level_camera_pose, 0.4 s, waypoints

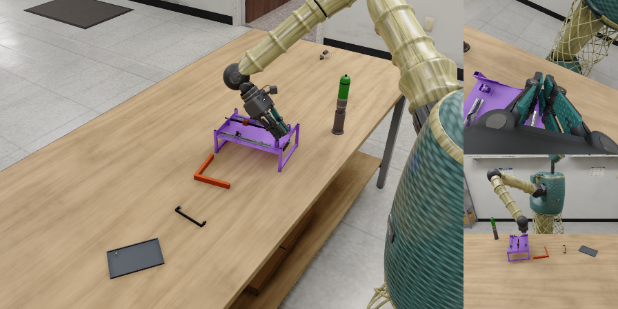R 137 801 1167, 61 72 -33, -48 0 -88, 6. Base. Camera 946, -2 61 79, 100 3 0
R534700542561572467452500412006 B500500500

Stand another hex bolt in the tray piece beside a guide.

R534702542561572467452500412000
